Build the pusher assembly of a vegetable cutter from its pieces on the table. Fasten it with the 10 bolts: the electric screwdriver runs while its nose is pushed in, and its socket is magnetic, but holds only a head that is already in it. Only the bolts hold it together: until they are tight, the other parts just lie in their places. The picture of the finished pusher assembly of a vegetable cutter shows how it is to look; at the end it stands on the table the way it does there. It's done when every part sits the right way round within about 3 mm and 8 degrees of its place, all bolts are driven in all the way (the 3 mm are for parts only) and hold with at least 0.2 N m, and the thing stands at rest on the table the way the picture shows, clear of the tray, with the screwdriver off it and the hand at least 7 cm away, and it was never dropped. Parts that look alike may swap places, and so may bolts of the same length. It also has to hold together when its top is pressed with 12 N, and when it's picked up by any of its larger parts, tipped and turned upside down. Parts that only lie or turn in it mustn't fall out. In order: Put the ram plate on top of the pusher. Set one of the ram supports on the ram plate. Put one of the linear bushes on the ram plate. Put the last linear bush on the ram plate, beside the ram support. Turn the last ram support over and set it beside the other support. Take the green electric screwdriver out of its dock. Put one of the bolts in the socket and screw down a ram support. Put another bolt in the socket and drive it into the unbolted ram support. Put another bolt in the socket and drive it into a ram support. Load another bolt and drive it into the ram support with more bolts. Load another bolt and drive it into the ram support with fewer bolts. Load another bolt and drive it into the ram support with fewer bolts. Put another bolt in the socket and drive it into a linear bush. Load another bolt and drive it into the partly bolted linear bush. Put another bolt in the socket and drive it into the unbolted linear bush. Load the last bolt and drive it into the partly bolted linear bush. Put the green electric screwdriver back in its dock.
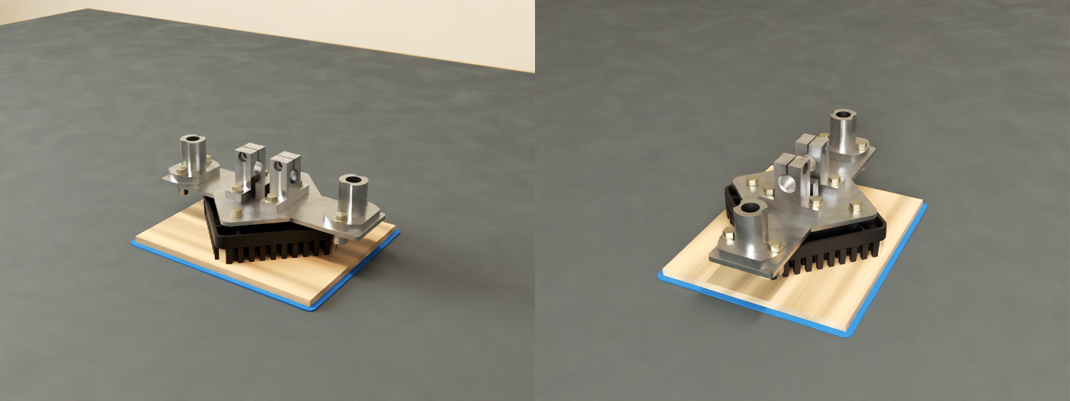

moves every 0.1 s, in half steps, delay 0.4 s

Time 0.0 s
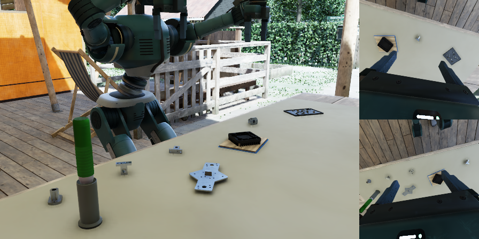C515 R492506531500600500567500574110e431485502 L573511578500600500567500574110e571483648

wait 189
B502499500
B509494500
B519486500
B530478500
B539473499
B545469499
B546468500
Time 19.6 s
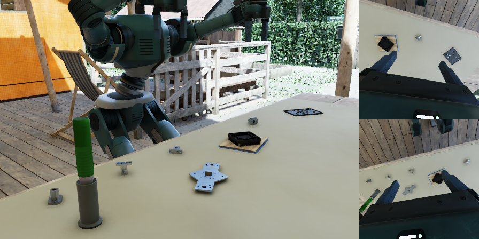C515 R492506529500600500567500574110e432485501 L574510576500600500567500574110e572483646

B545468500
B540472500
B532477499
B522484500
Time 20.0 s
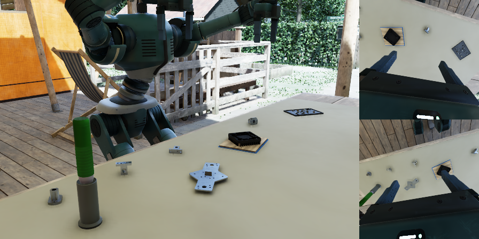C515 R497506508500600500567500574110e436485482 L578511555500600500567500574110e576483628

B511492500
hold
hold
hold
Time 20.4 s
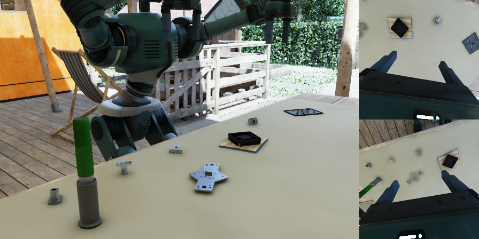C515 R501507489500600500567500574110e440485462 L582511535500600501567500574110e580483607

hold
hold
hold
hold
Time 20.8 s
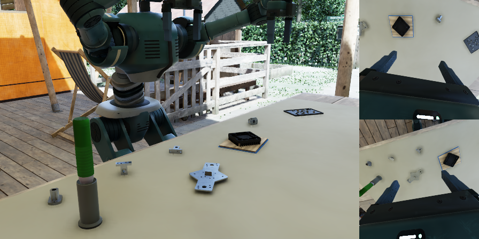C515 R501506488500600500567500574110e441485458 L583511534500600500567500574110e581483604

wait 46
R500500500500500500496 L501502502
R499502498500502500500 L502506508
R501504497500504500489e492492502 L506512520e504496525
R502508495500508500500 L512524537e504490547
R502510495500512500485e487490502 L518534552e503494563
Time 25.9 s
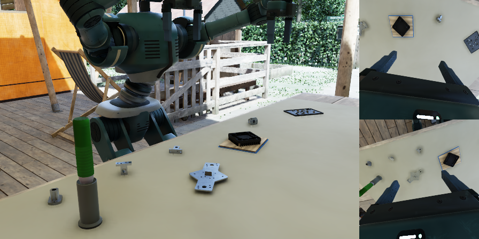C515 R502506487500600500567500574110e441485458 L583511534500600500567500574110e581483604

R504514494500516500500 L519544564
R505516493500516500481e489492501 L520548570
R504516491500516500500 L520554573
R502516490500518500480e487492502 L520556573
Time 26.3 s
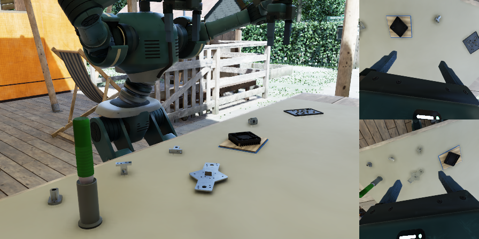C515 R502507486500600500569500572095e440484459 L584513538500600500567500574110e582482609

R502518490500518500500 L520558575
R503516492500518500480e490492503 L523560580
R504516491500516500500 L528562580
R506516490500518500484 L530562577
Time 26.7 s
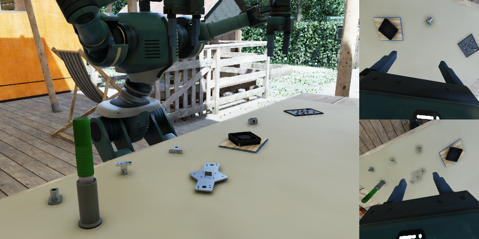C515 R502510485500600500577500563068e438483459 L588524552500600500567500574110e583487625

R506522486500522500500 L528556571
R507528483500528500494 L523548567
R509536478499540498500 L520542562
R510546472499550498500 L518536553
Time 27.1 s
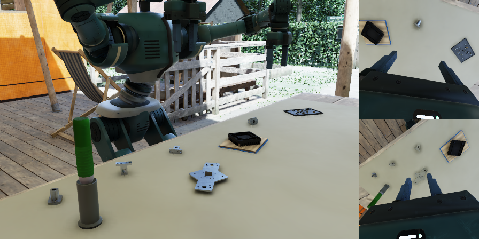C515 R503514483500600500585500553039e436482459 L593537569500600500567500574110e581496642

R513554469500558500500 L513526538
R514560466500564500500 L508514520
R514560466500566500500e498514496 L505506509
R513560464500566500500
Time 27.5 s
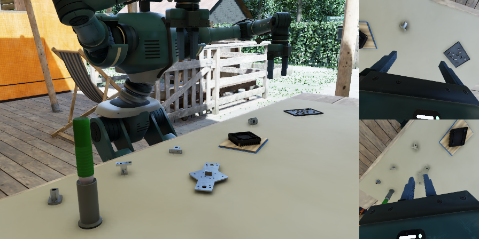C515 R505520479500600500594500533024e435484458 L598547583500600500567500574110e576502655

R516558465500568500500
R516558465500568500500
R514558466499566498500
R513560464497566499500
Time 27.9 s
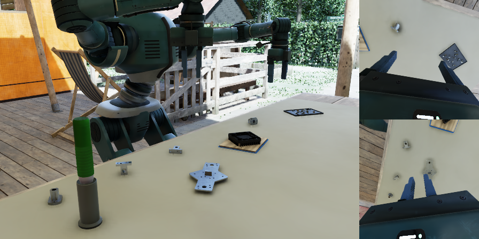C515 R507532472500600501599500488024e435488457 L600551589500600500567500574110e574504659

R512562462500568500500
R512564462500568500500e510518497
R511564465500566500500
R512562467499566498500
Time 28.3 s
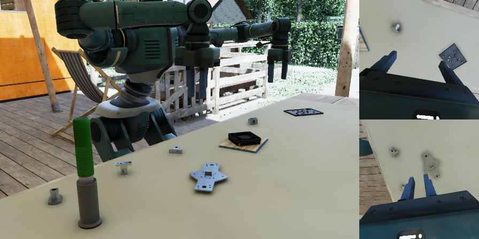C515 R511545465500600501582501442024e436493456 L600551589500600500567500574110e574504659

R512564467499566498500
R510562468500566500500
R511554469498560501500
R510544472498550501500
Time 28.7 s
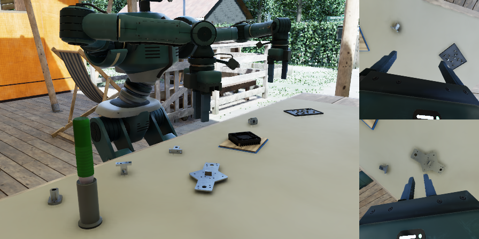C515 R513558457499600501544501410024e439497456 L600551589500600500567500574110e574503659

R508532480499536498500
R505520488499522498500
R502508495
R502502499500502500500
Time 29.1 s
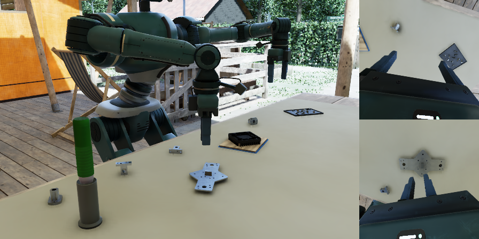C515 R516571450499600500498500400024e442503455 L600551589500600500567500574110e574503659

R500500500
hold
hold
hold
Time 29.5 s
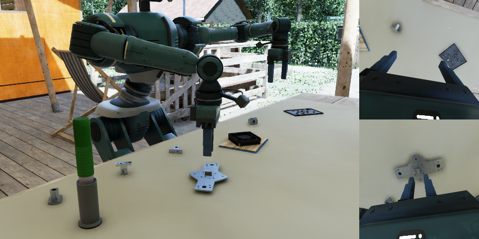C515 R517576447500600500479500402024e444505456 L600551589500600500567500574110e574503659

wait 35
R500502500
R500506500
R501512502
R501522502500502500500
R501530502500504500500
R501534502e508508503
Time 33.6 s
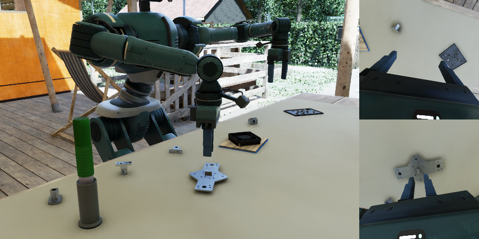C515 R517576447500600500479500402024e444505456 L600551589500600500567500574110e574503659

R501536502500502500500 Le500496500
R501534502e507510501
R499532503
R503518501
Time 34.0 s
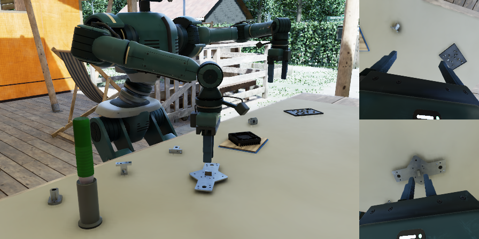C515 R517581448500600500478500403024e445507456 L600551589500600500567500574110e574503659

R498518501
R499514498
hold
R502502499
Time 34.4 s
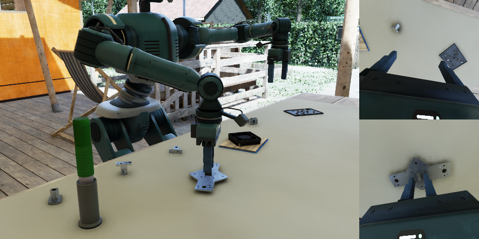C515 R517588448500600500477500403024e446509456 L600551589500600500567500574110e574504659

R502500499500502500476
R500500500
R500500500500500500500
hold
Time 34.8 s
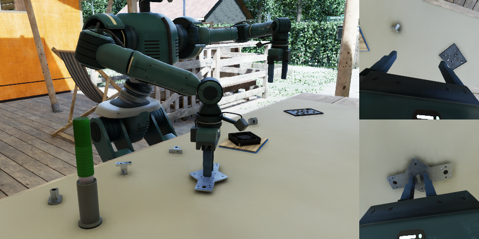C515 R517590448500600500477500403024e447511456 L600551589500600500567500574110e574504659

R500500500
hold
hold
hold
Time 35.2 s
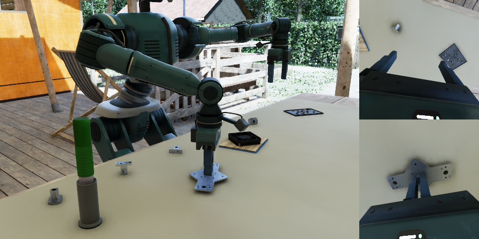C515 R517590448500600500476500403007e447511456 L600551589500600500567500574110e574504659

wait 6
R500498500
R500490500
R500478500
R504464500
R507450505
R511440517500502500500
R518434531500504500500
R526438545500506500500
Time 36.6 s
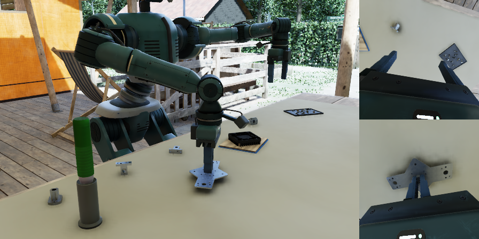C515 R517588448500600500477500403007e447510456 L600551589500600500567500574110e574504659

R532446558500506500500
R538454570500508500500
R543464579500508500500
R546476585500508500500e552480518
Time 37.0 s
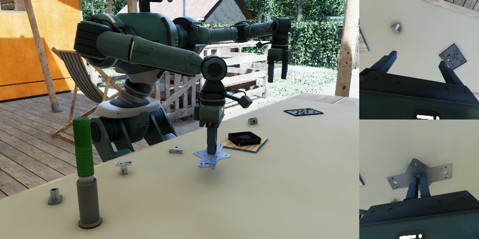C515 R520575452500600500475500403007e447505456 L600551589500600500567500574110e574504659

R545486587500510500500 Le498494501
R547490588500510500500
R548494585500510500500
R547498584502510499500
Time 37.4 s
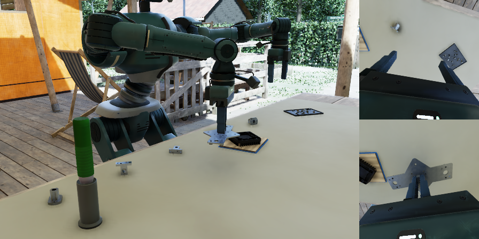C515 R529567468500600500469500405007e454500458 L600551589500600500567500574110e574504659

R547500584502510499500
R547506584500510500500
R546516585500508500500
R542526582500508500500
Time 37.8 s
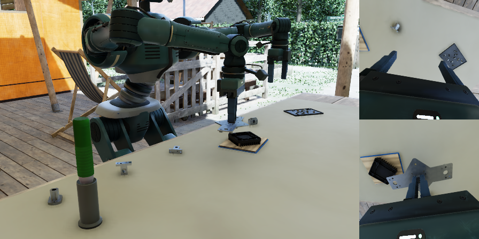C515 R539565486500600500462499407007e466498464 L600551589500600500567500574110e574503659

R536532574500508500500
R527538558500506500500
R520540539501504497500
R511540521
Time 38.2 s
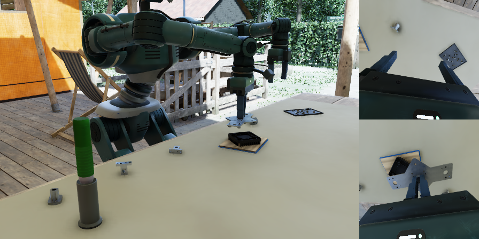C515 R548568504499600500456500410007e480499472 L600551589500600500567500574110e574503659

R505532509500502500500
R501522502
R500512500
R498504501
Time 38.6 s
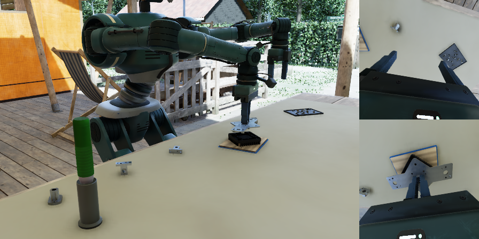C515 R554576515500600500452500412007e489504480 L600551589500600500567500574110e574503659

hold
hold
hold
hold
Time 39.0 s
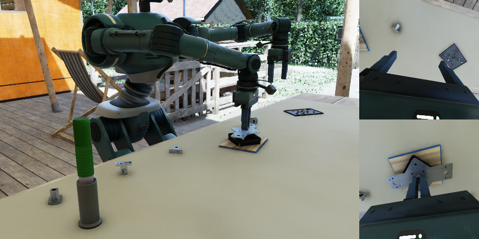C515 R554581516500600500451500413007e490507481 L600551589500600500567500574110e574503659

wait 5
R501500502
R500504504501500502500
R498508505
R498508505
R499508503502500499500
R501508502
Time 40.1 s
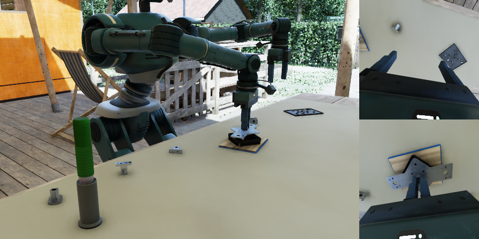C515 R554581516500600500452500413007e490507481 L600551589500600500567500574110e574503659

R500506500
R501506502
R501506502
hold
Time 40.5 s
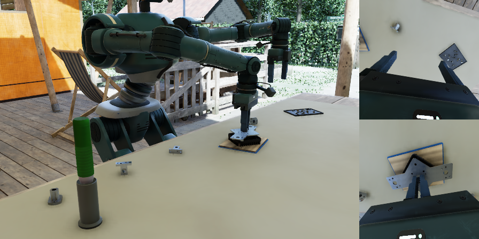C515 R554583517499600501452500413007e491508482 L600551589500600500567500574110e574503659

R500498500
hold
hold
hold
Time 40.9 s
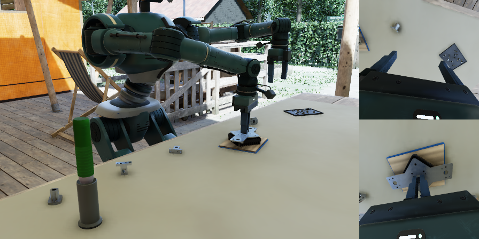C515 R554584517499600501451501413007e491509482 L600551589500600500567500574110e574503659

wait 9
R497500499
hold
R499500498500500500514
R500500500500500500508
hold
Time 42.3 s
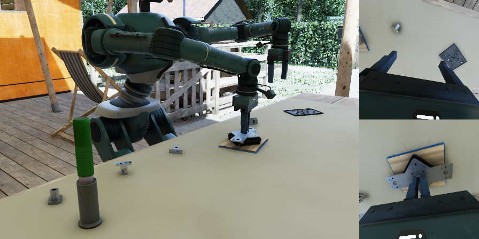C515 R554584517499600501452501413007e491509482 L600551589500600500567500574110e574503659

hold
hold
R500496500
R499490498
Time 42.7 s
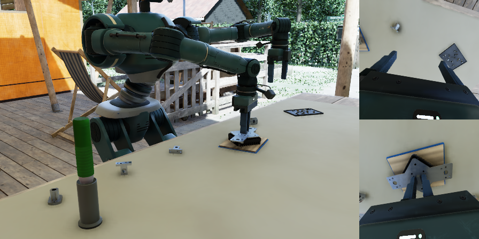C515 R554584517499600501452501413015e491509481 L600551589500600500567500574110e574503659

R499480498
R497472499
R500460500
R500450500
R503448501
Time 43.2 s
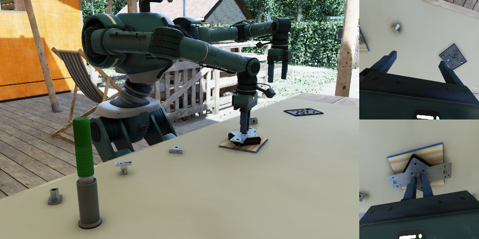C515 R554583517499600501452501413015e490509481 L600551589500600500567500574110e574503659

R503452501
R501466502
R500478500
R500490500
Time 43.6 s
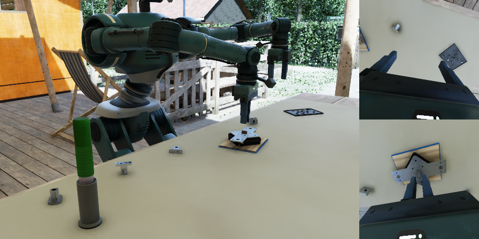C515 R554574517500600501451501413015e490504480 L600551589500600500567500574110e574503659

hold
hold
hold
hold
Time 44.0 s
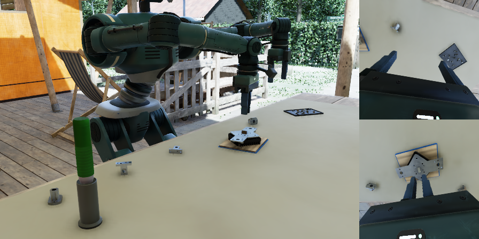C515 R554567517500600501452501413015e489500480 L600551589500600500567500574110e574503659

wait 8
R500506500
R500512500
R499526498501500502500
R499538498
R500544500503502501500
R500542500
R500540500
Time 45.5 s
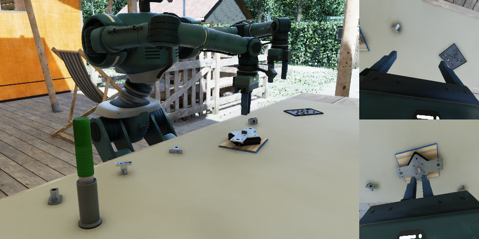C515 R554568517499600501452501413015e489501480 L600551589500600500567500574110e574503659

R500534500
R500528500
R502522499
R501516502
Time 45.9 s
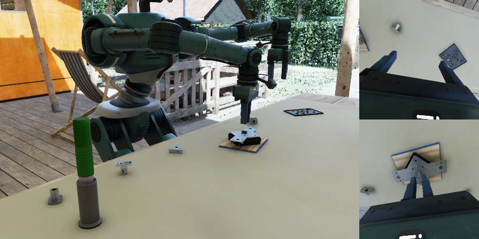C515 R554577517498600503451501413015e490506481 L600551589500600500567500574110e574503659

R501510502
hold
hold
R500500500500500500485
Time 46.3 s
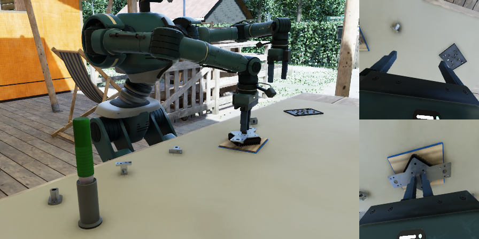C515 R554583517499600503451502413015e490509481 L600551589500600500567500574110e574503659

hold
hold
hold
hold
